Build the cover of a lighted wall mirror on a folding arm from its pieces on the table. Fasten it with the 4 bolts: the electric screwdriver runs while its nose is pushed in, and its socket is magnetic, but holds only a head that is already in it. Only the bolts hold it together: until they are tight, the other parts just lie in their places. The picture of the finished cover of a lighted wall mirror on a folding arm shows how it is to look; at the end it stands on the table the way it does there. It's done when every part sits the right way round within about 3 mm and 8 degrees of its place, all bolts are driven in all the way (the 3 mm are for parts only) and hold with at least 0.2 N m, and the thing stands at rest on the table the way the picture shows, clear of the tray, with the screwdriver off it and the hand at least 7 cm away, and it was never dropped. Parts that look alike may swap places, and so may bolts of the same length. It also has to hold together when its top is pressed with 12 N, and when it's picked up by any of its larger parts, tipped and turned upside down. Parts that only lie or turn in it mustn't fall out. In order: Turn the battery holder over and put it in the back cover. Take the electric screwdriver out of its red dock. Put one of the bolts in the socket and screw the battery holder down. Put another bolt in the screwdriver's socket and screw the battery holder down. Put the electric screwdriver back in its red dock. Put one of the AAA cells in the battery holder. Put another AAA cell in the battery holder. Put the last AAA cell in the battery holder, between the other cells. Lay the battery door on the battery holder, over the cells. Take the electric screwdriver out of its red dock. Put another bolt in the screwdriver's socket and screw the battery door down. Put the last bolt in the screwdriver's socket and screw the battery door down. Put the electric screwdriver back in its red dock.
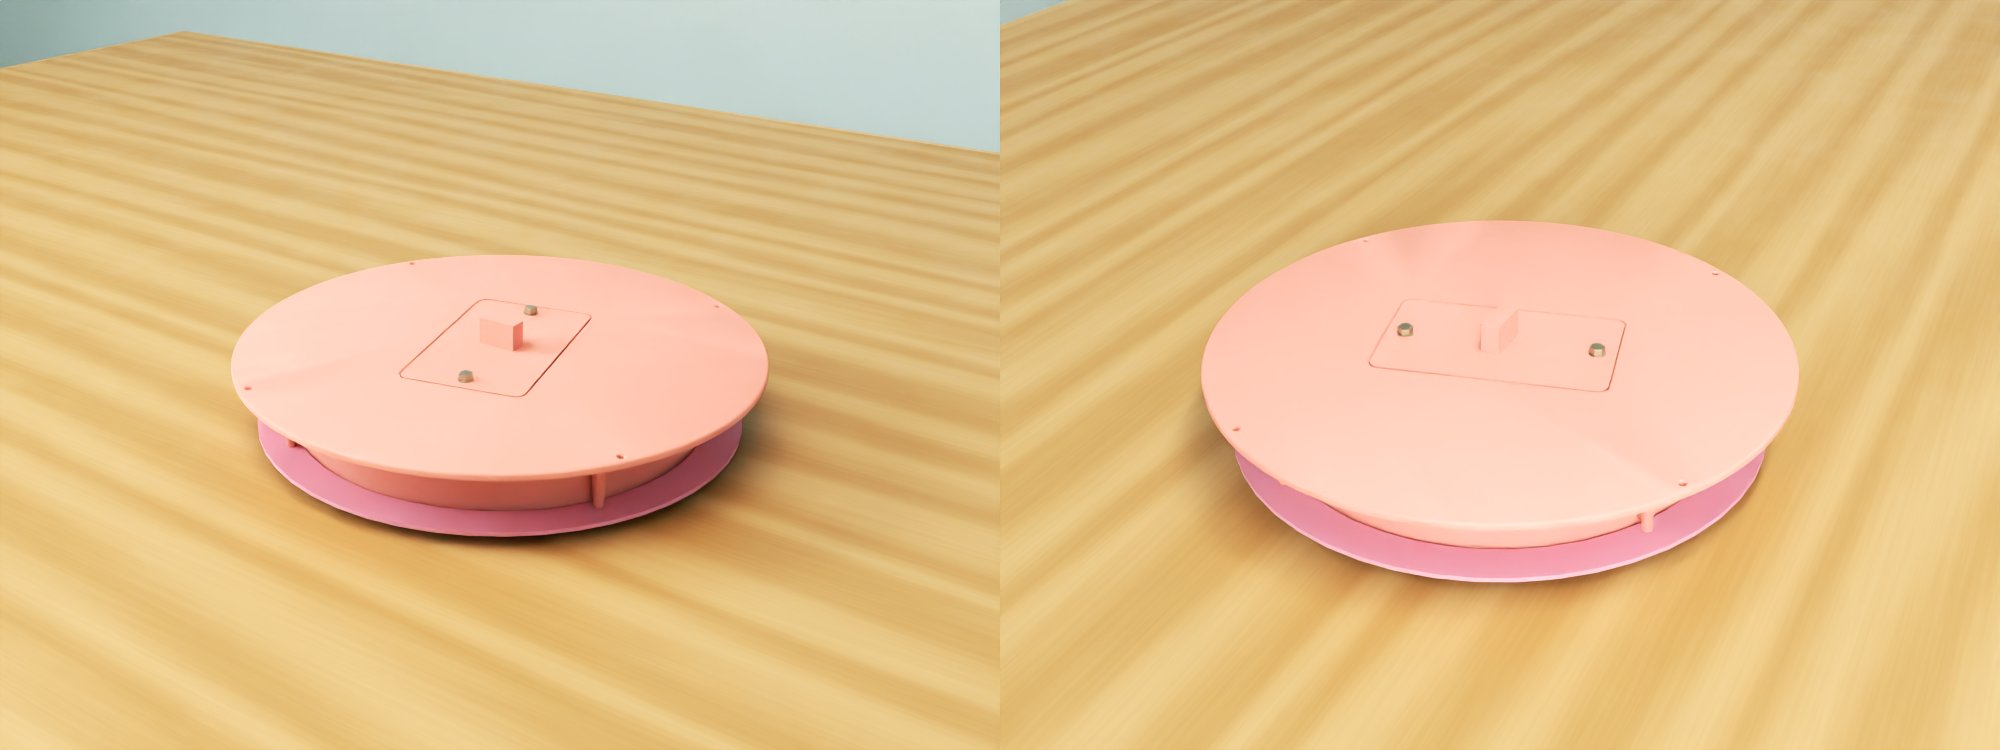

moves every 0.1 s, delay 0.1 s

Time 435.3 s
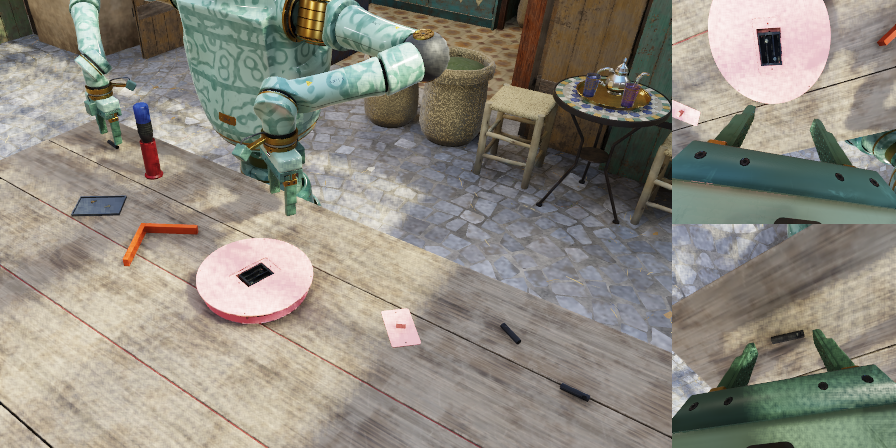C536 R340705623500600500570500428078e324614684 L473670495500600499457501590078e541602517

hold
hold
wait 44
R500500500501500499500
R500500499504499496500
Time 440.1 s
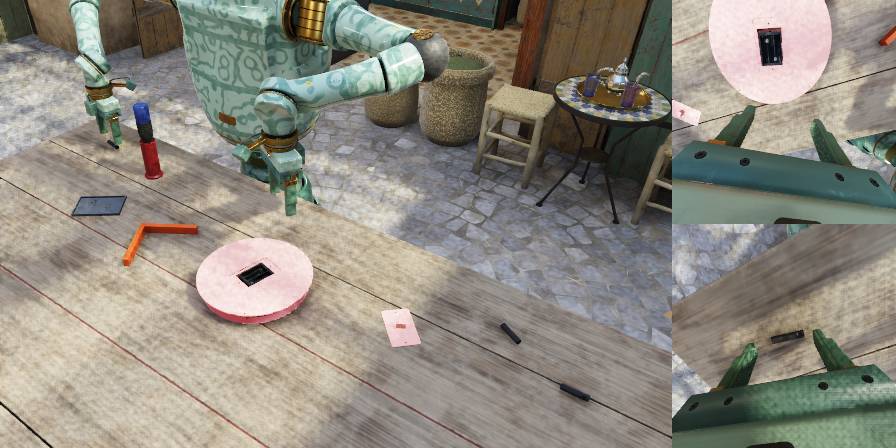C536 R340705623500600500570500428078e324614684 L473670495500600499457501590078e541601517

R499500497508499492500
R499500495513499487500
R499499495514499485500
R500499495511499487500
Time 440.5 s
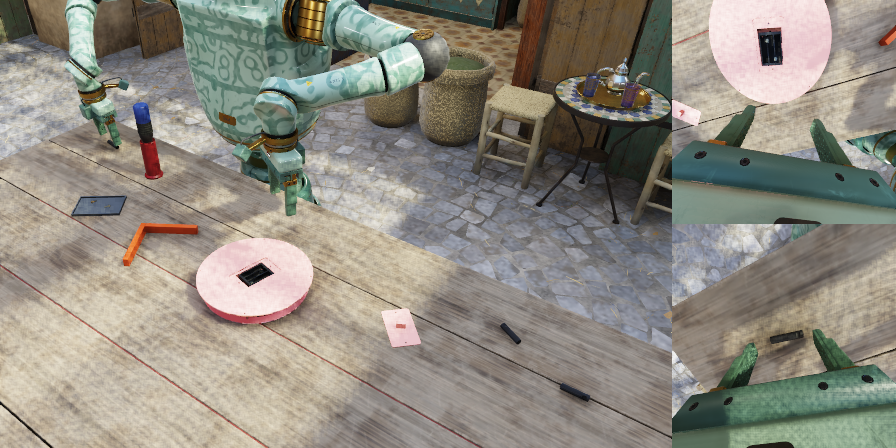C536 R339706622512599512571501429078e323619680 L473670495500600499457501590078e541601517

R501499497508500492500
R501499499504500496500
hold
hold
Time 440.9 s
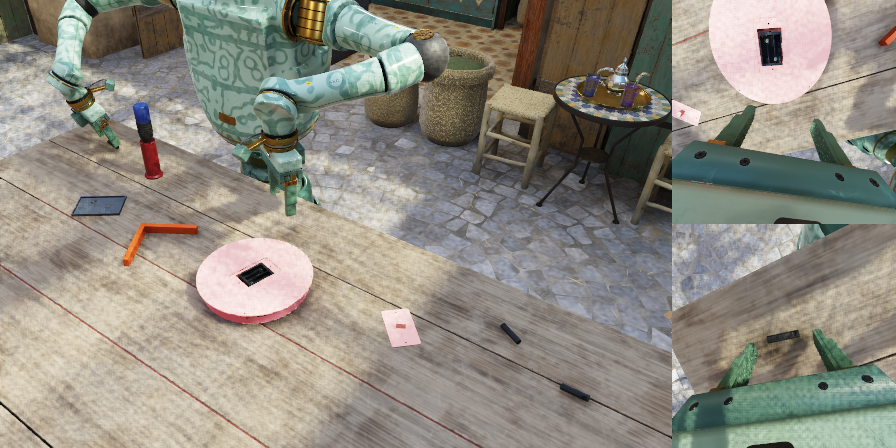C536 R340705620525594524571500430078e322624674 L473670495500600499457501590078e541601517

R500500500
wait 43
R500500500499500502483
R501500501496500505500
R502501503491500509460
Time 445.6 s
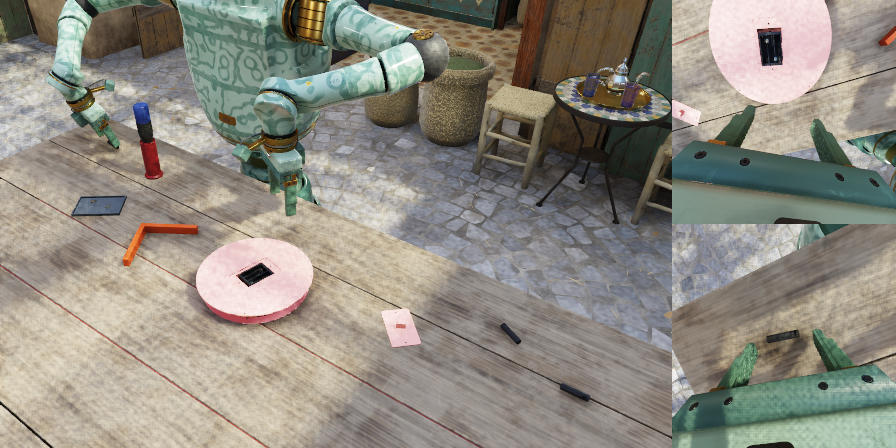C536 R339706620524594524571500430074e322624674 L473670495500600499457501590078e541601517

R503503505487500514460 L500499501
R504502505485500515466
R504500503488500511500
R503499502492500507500
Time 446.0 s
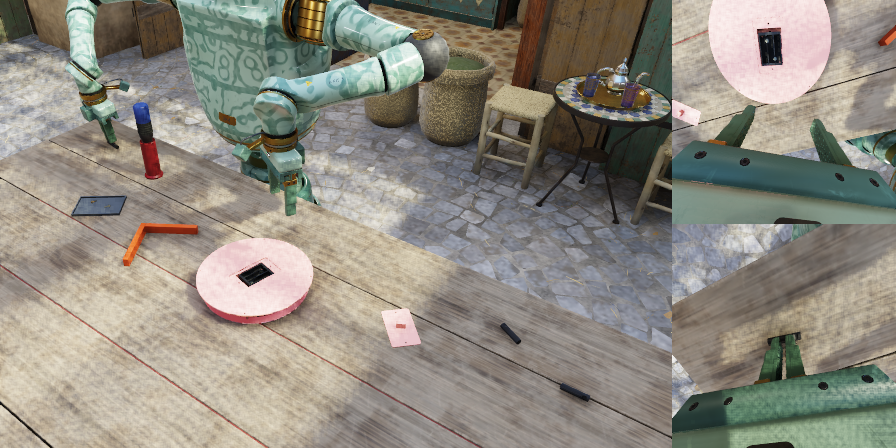C536 R341706622504600505571500430000e324616683 L473670495500600499457501590078e541601517

R501500501
hold
hold
hold
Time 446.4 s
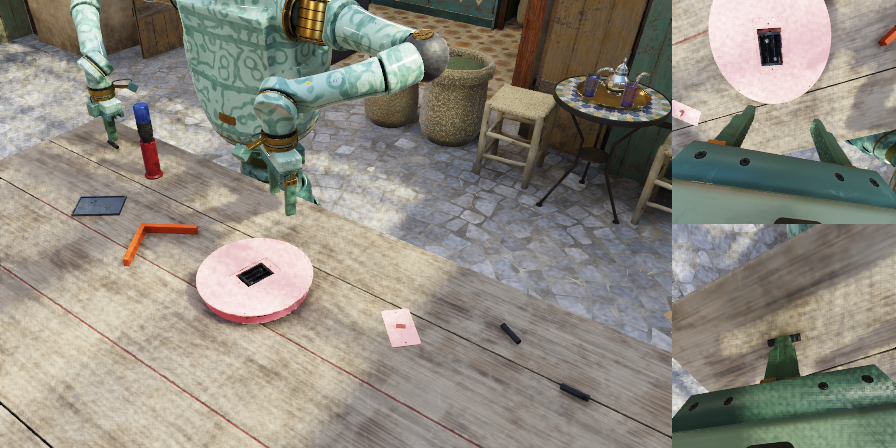C536 R341706622500600500571500430000e324615684 L473670495500600499457501590078e541601517

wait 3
R500501500
R500503500
R500504500
R500504501
R500504501
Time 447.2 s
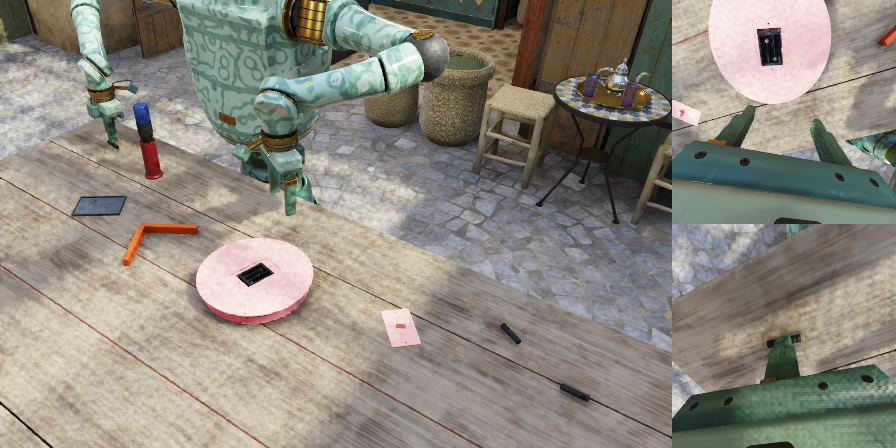C536 R341707622500600500571500430000e324616684 L473670495500600499457501590078e541601517

R501504500
R500500500
hold
R500500500
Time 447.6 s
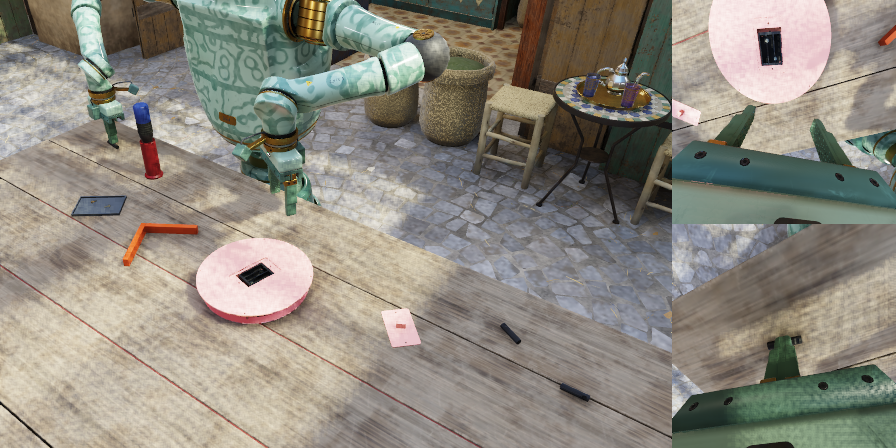C536 R341708622500600500571500430000e324616684 L473670495500600499457501590078e541601517

hold
hold
hold
hold
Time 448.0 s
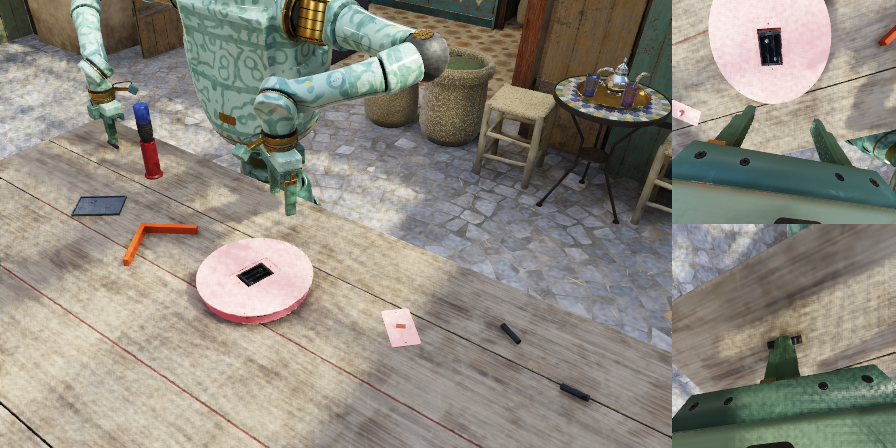C536 R341708622500600500571500430000e324616684 L473670495500600499457501590078e541601517

hold
hold
R501500499
R501501499
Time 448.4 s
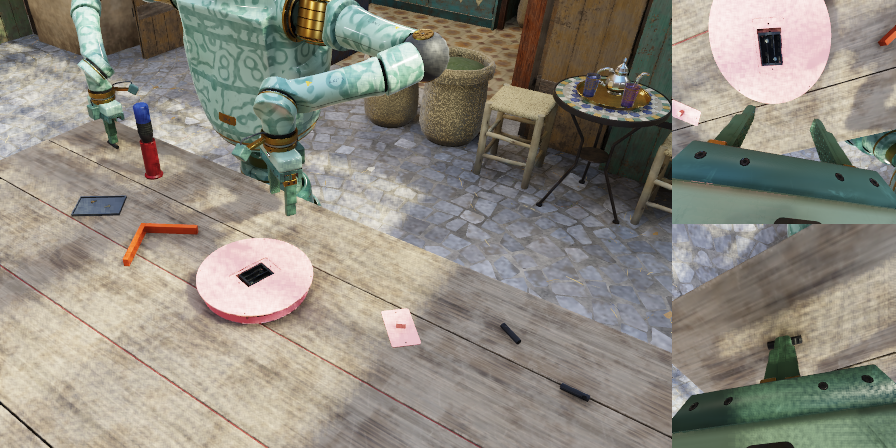C536 R341708622500600500571500430000e324616684 L473670495500600499457501590078e541601517

R500501499
R498501498
R496501497
R495501496
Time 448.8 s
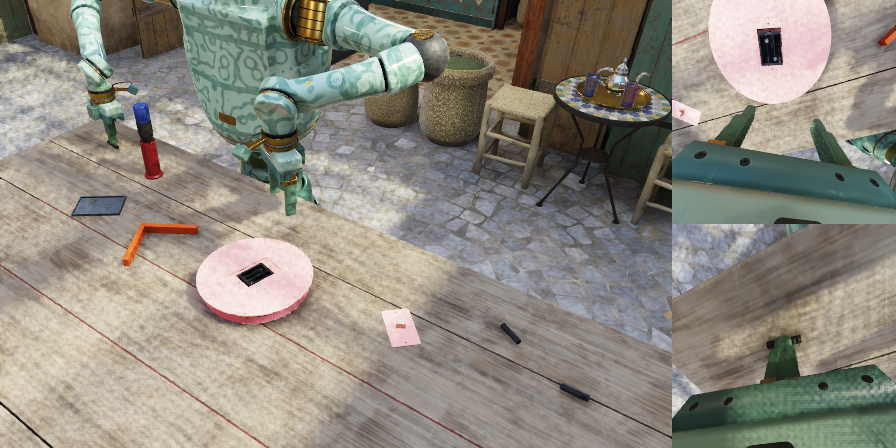C536 R340708621500600500571500430000e324617683 L473670495500600499457501590078e541601517

R495501495
R495501495
R495501495
R496501496
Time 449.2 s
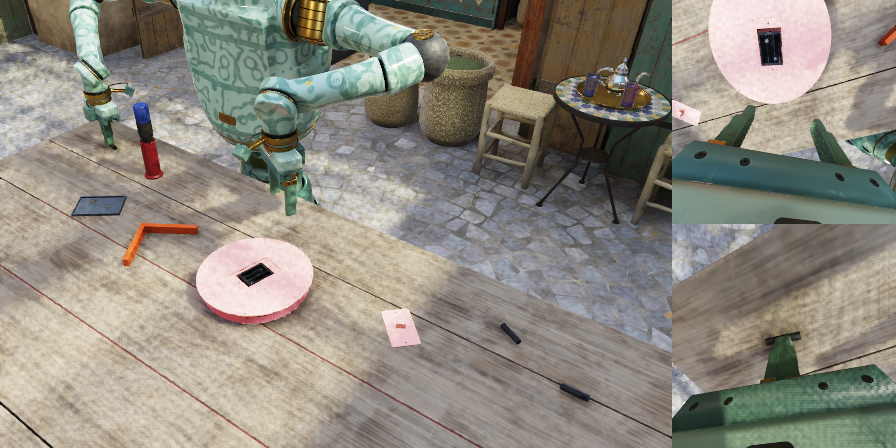C536 R339708619500600500571500430000e324618682 L473670495500600499457501590078e541601517

R498501497
R499501499500500500514
R500499500500500500507
R500496500500500500540
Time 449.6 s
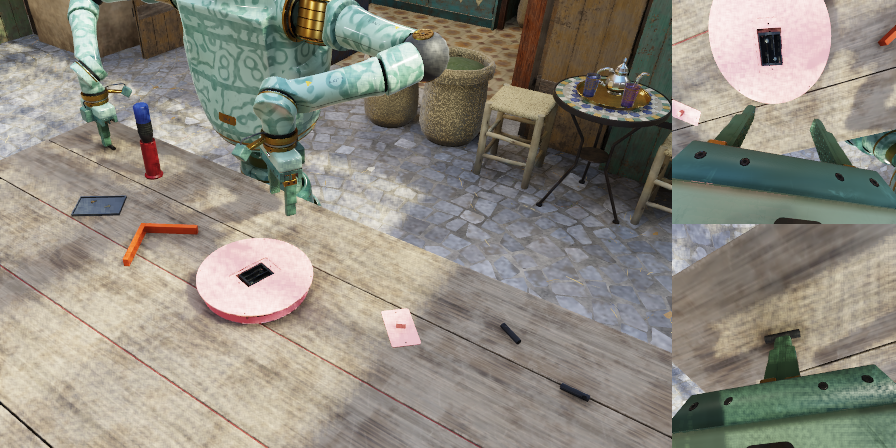C536 R337708618500600500571500430011e324619682 L473670495500600499457501590078e541601517

R501494501500500500540
R503493503500500500540
R503495503500500500534
hold
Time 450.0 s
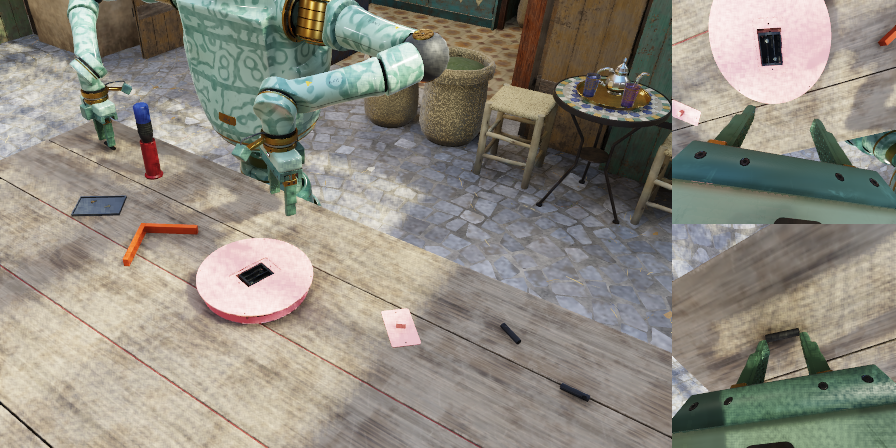C536 R338706619500600500571500430051e324617682 L473670495500600499457501590078e541601517

hold
hold
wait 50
R500500500501500499500
R499500500504500496500
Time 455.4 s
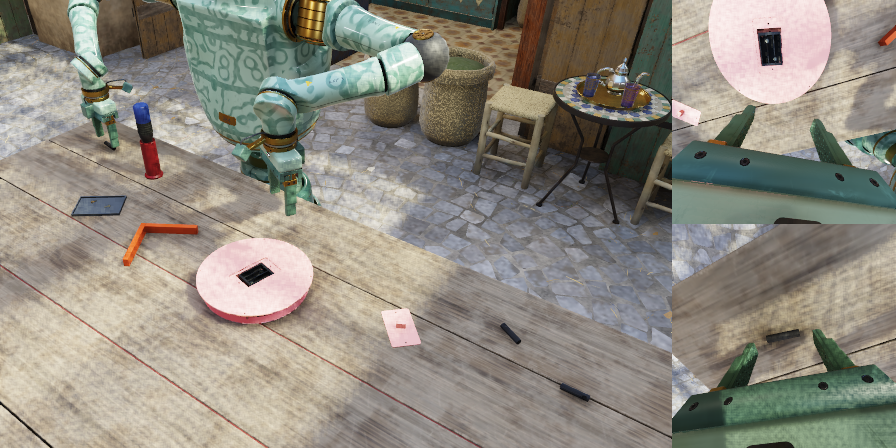C536 R338706619501600501571500430077e324617682 L473670495500600499457501590078e541601517

R499501500508500492500
R498502499514500486500
R498502498518500482500
R498501497519500480500
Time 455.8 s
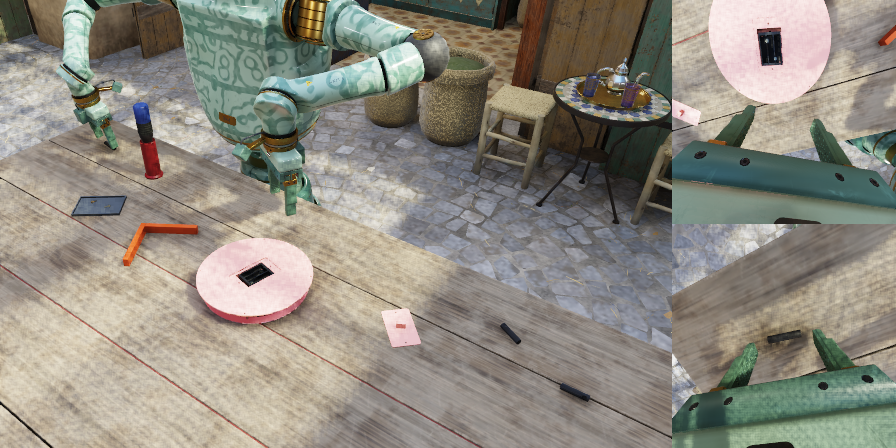C536 R338706619516597516571500429077e323621678 L473670495500600499457501590078e541601517

R498500497520500480500
R499499497520500480500
R499499497517500482500
R498499498512500487500
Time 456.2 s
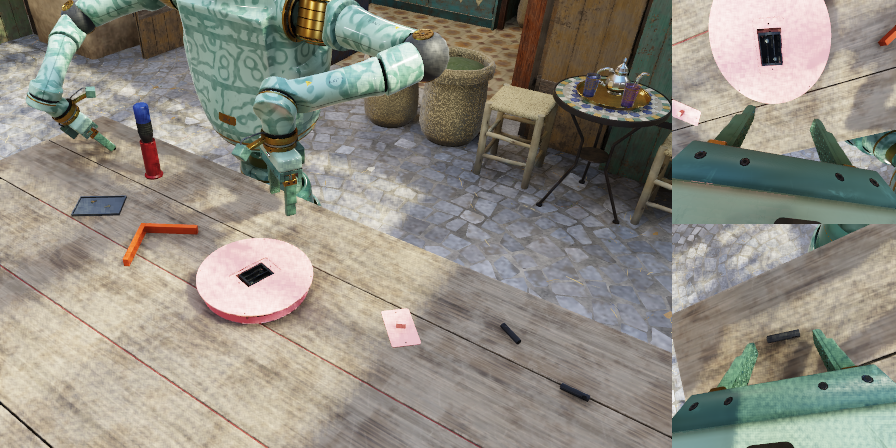C536 R337707618543580542571499429077e321632663 L473670495500600499457501590078e541601517

R499499499508499492500
R500499500
R500499500501500500500
hold
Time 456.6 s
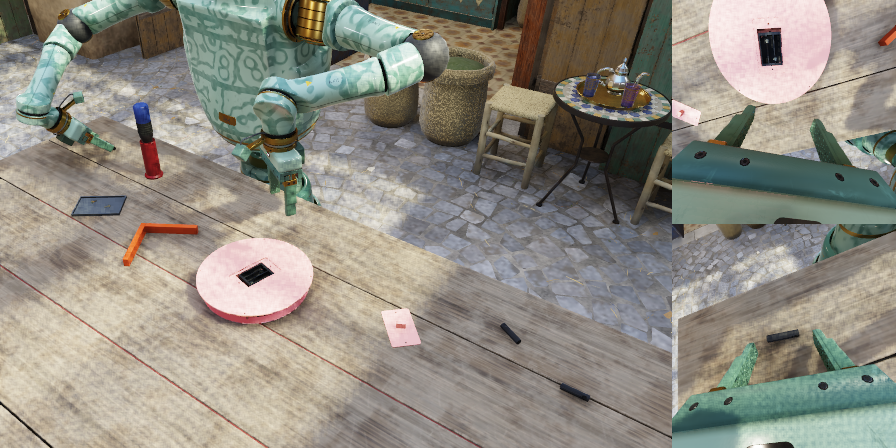C536 R337707617550571550571499430077e321635655 L473670495500600499457501590078e541601517

hold
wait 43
R501500500500500500503
R501500501498500502500
R502501502494500506493
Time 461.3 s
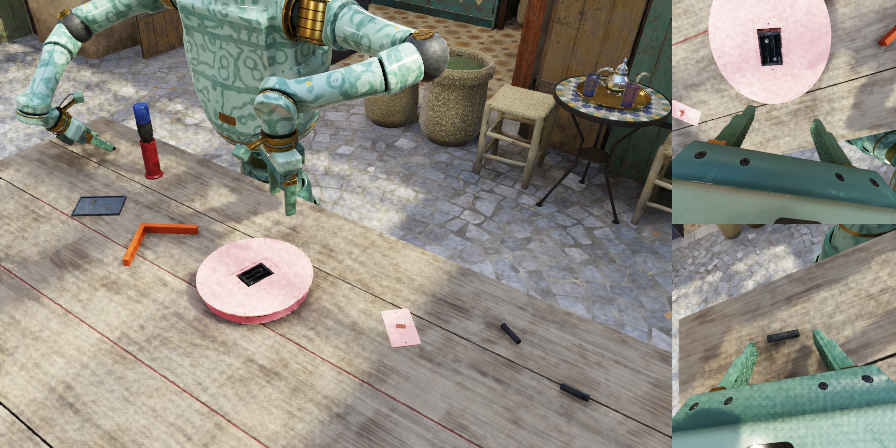C536 R337707617550571550571499429079e321635655 L473670495500600499457501590078e541601517

R502502503488500512500
R502503504483500518496
R503502504480500521500
R503501504478500522495
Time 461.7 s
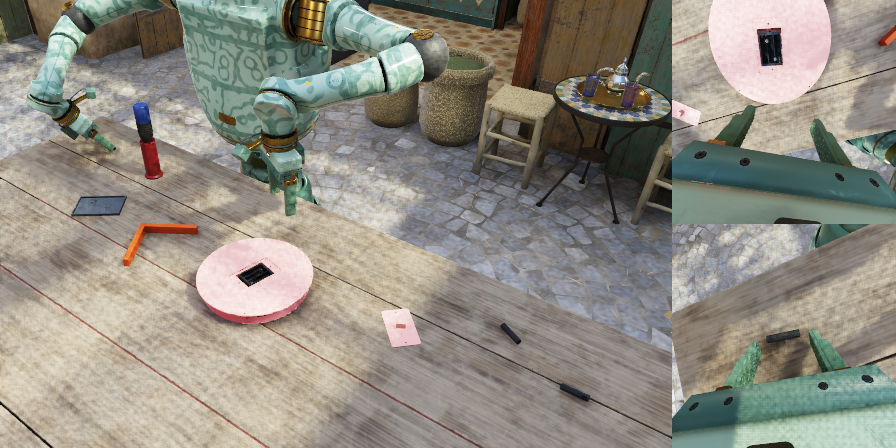C536 R337708618533588534571500430068e322629670 L473670495500600499457501590078e541601517

R502500503477500523500
R502499503478500523497
R503499502480500520500
R502500501482500517500
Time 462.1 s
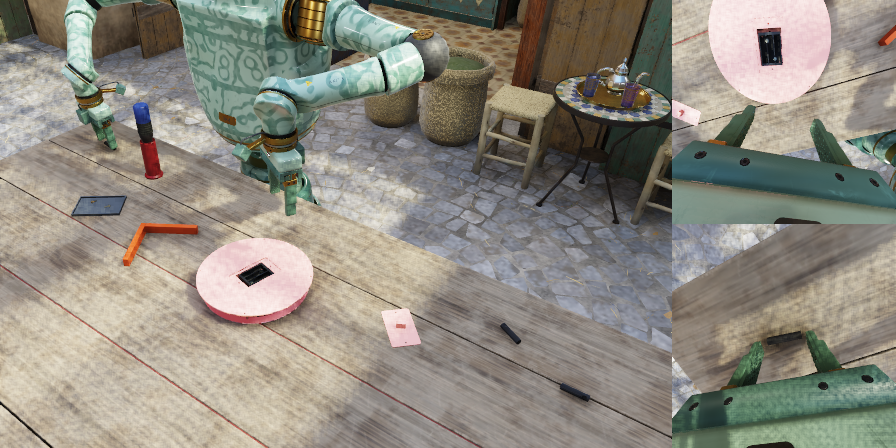C536 R338707619504600506571501430060e324620681 L473670495500600499457501590078e541601517

R501502501488500511500
R500504500494500505500
R499505500
hold
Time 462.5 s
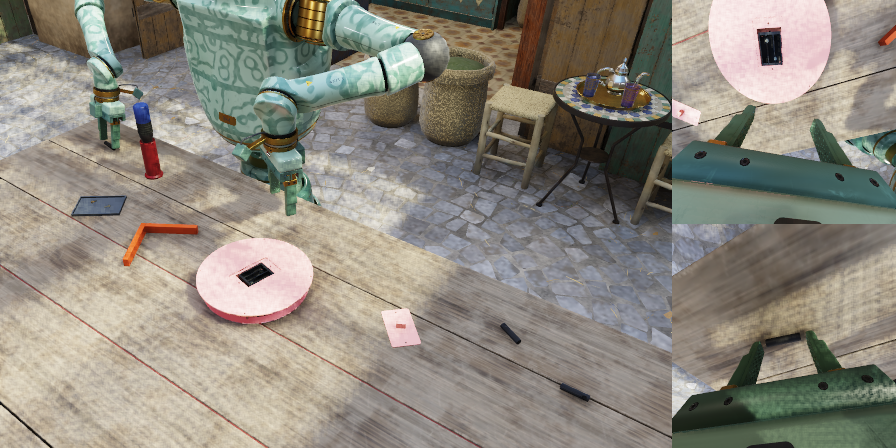C536 R339708619488598488571500430060e325615685 L473670495500600499457501590078e541601517

hold
hold
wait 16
R500499500500500500460
R500499500500500500460
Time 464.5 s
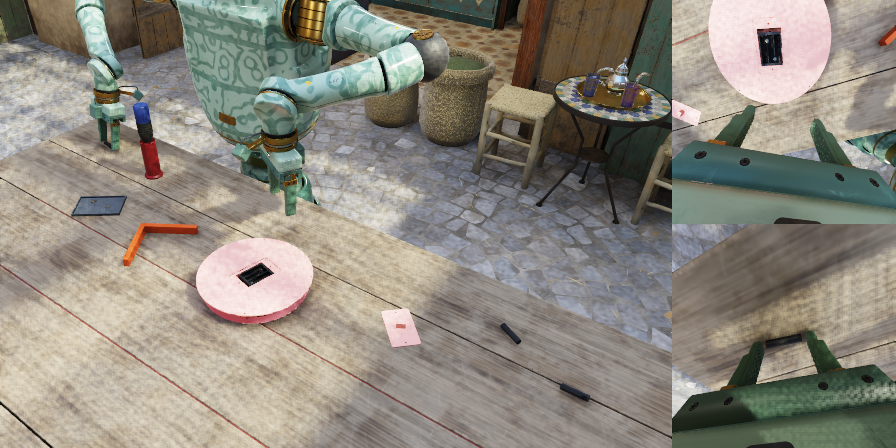C536 R338709619487598488571500430060e325616685 L473670495500600499457501590078e541601517

R500500500500500500460
R500500500500500500490
R500500501500500500490
R500500501500500500490
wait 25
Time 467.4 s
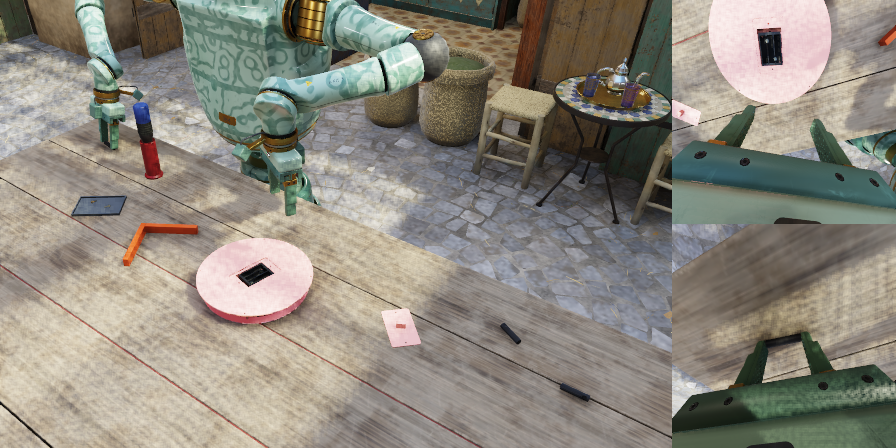C536 R338709619487598488571500430048e325616685 L473670495500600499457501590078e541601517

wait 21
R500497500
R500492500
R497485495501494500500
R492479487503483500500
R487477481505475500500
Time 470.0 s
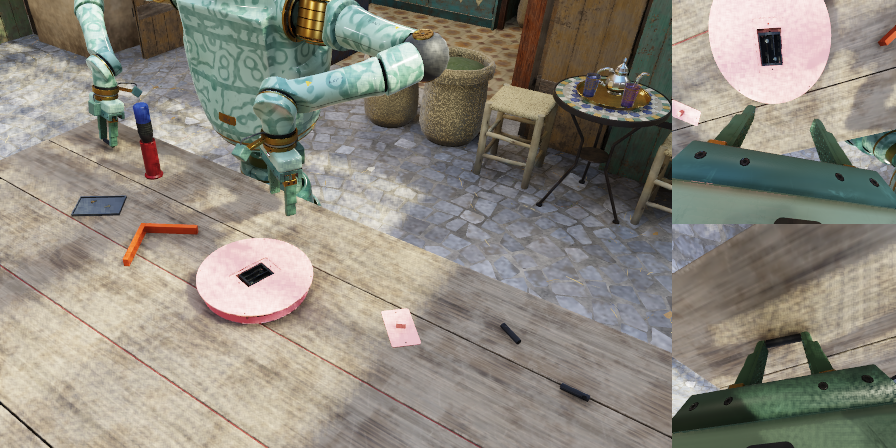C536 R338705619488598488573501432048e325614685 L473670495500600499457501590078e541601517

R485477479506471501500
R487476481506469501500
R490476486505469500500
R494478491505469500500
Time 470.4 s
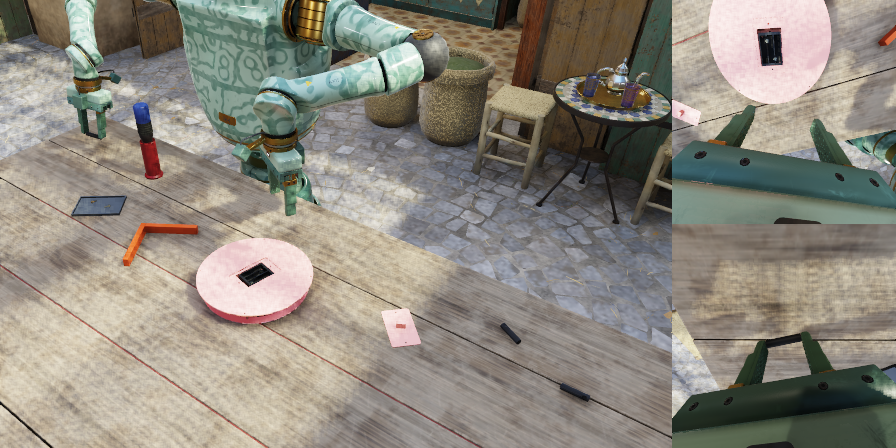C536 R333695610491599491595505468048e323614683 L473670495500600499457501590078e541601517

R496480494505469500500
R498483496504469499500
R500488497504469499500
R500491496504468499500
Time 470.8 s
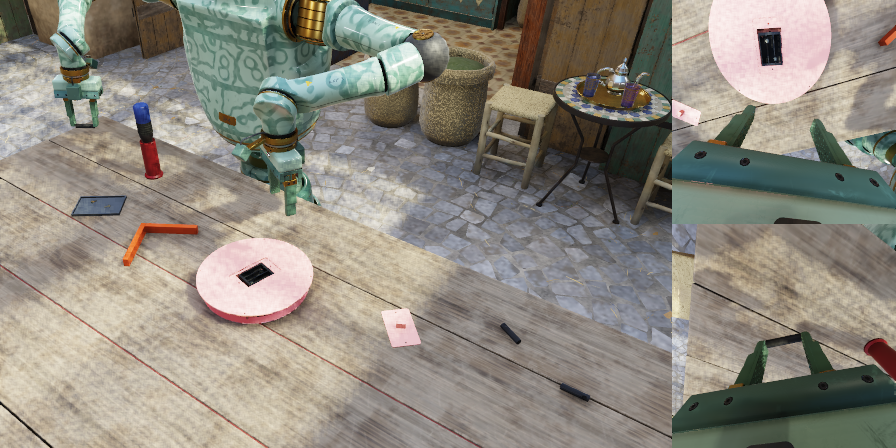C536 R331686607496600495599505514048e322614681 L473670495500600499457501590078e541601517

R498492493503469498500
R494492487503473498500
R487490477502479499500
R480489468501488500500
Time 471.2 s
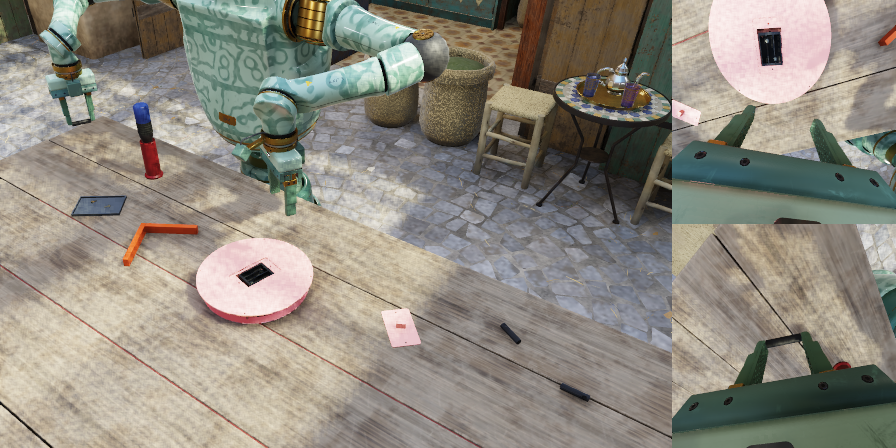C536 R331683604500600499582501557048e321617677 L473670495500600499457501590078e541601517

R477490462501495500500
R477490462
R479490464
R483491471
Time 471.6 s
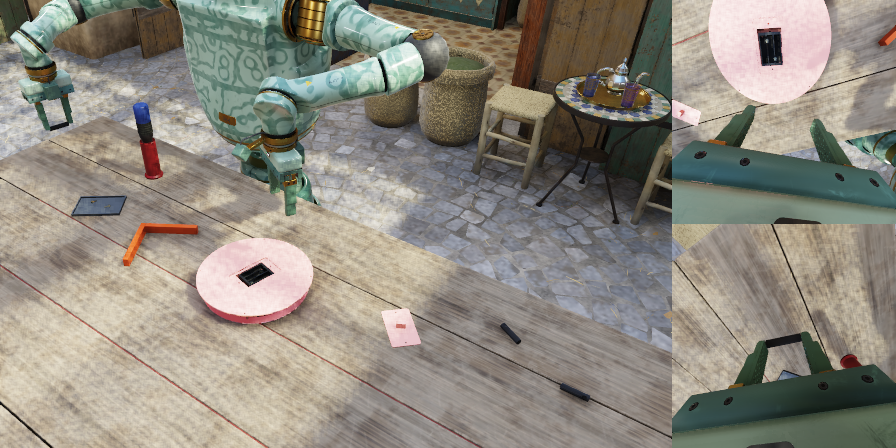C536 R322678589501600501575499566048e318625662 L473670495501600499457501590078e541601517

R489494482
R494497491
R497499497
hold
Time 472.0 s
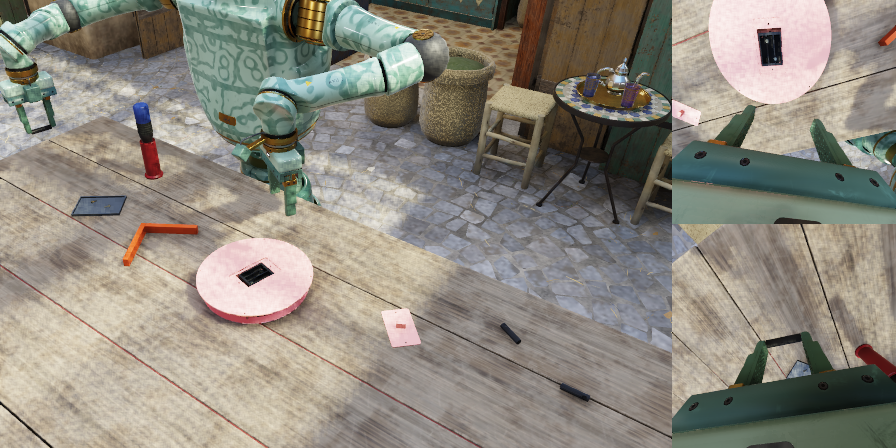C536 R316676580500600501575499566048e318627652 L473670495500600499457501590078e541601517

hold
hold
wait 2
B500504500
B500511500
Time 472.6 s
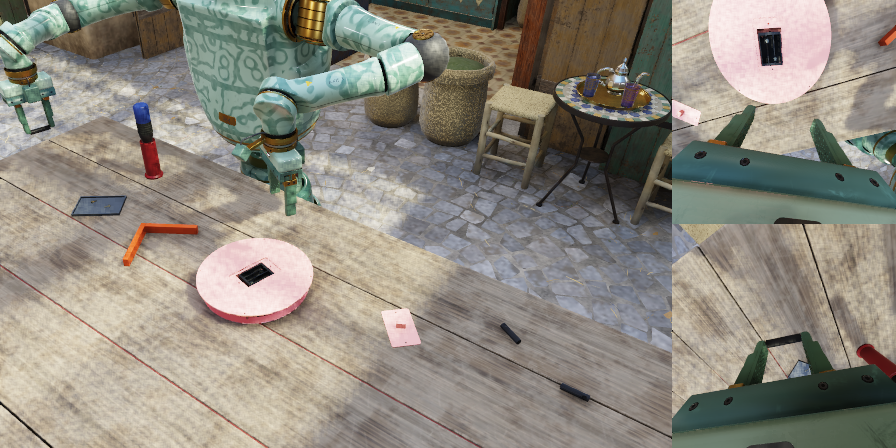C536 R316676580500600501575500566048e318627652 L473670495500600499457501590078e541601517

B500518500
B500524500
B500531500
B500537500
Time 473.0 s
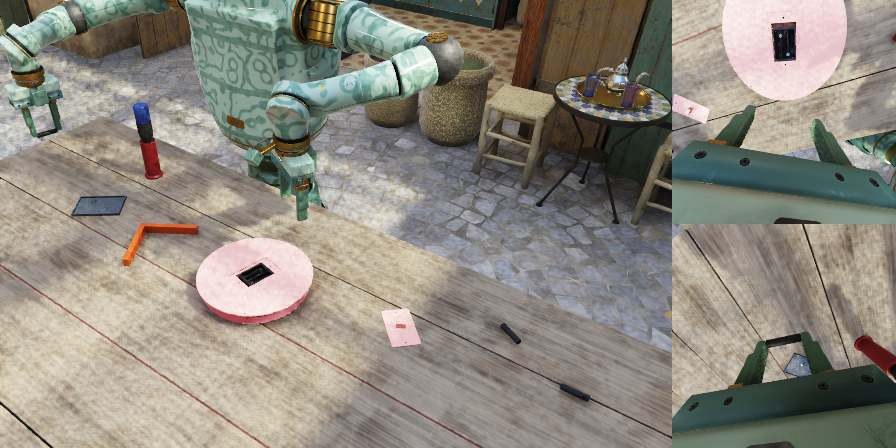C536 R323676575500600501575500566048e323627648 L480670490501600499457501590078e547601513

B501542500
B501547500
B500552500
B500555500
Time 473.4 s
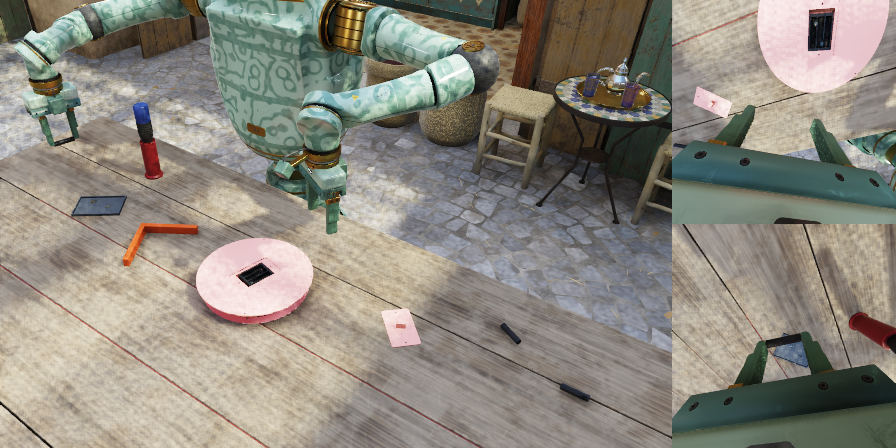C536 R339676564500600501575500566048e338627638 L496670478501600499457501590078e561601502

B500557500
B500560500
B501560500
B501561500
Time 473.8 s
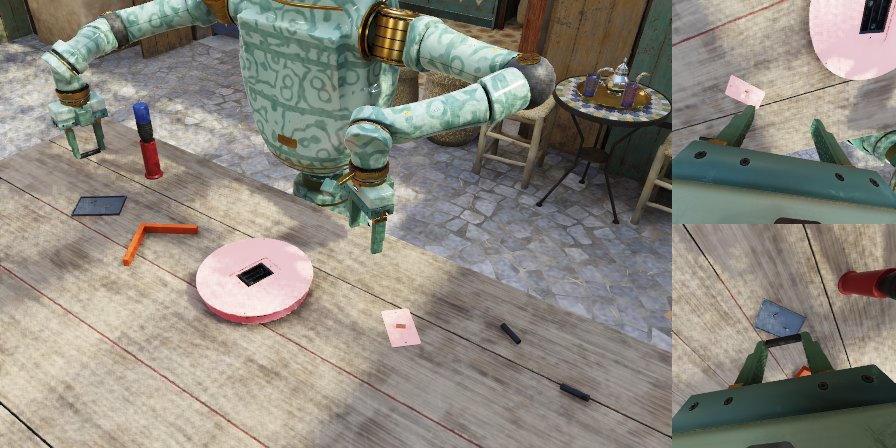C536 R359676549500600501575500566048e358627623 L517670464500600499457501590078e582601488

B500560500
B500558500
B500556500
B500552500
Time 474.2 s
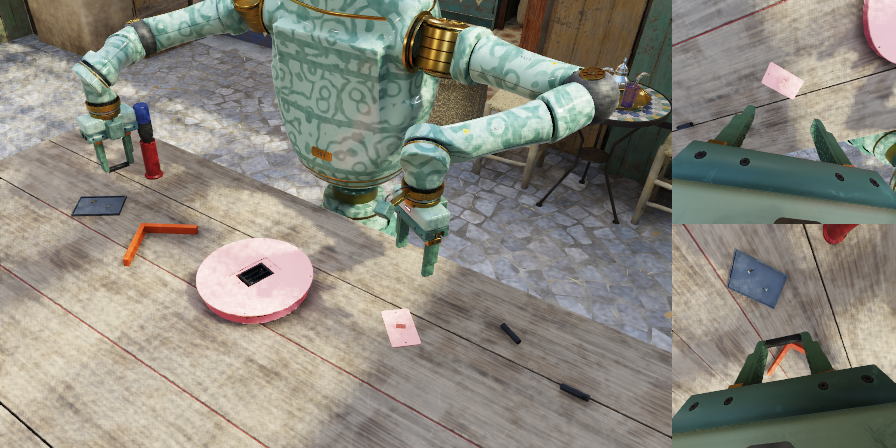C536 R380676534500600501575500566048e379627608 L538670449500600499457501590078e603601473

B501548500
B501544500
B500538500
B500532500
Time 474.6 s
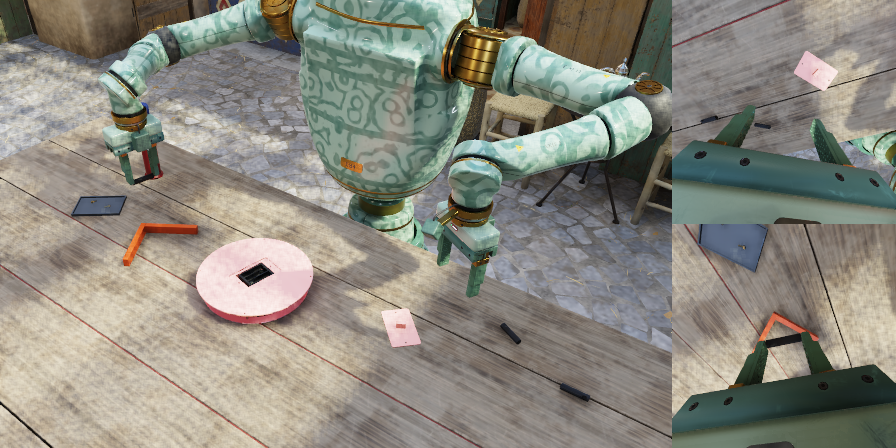C536 R397676522500600501575500566048e397627596 L554670437500600499457501590078e620601461

B500526500
B500519500
B500512500
hold
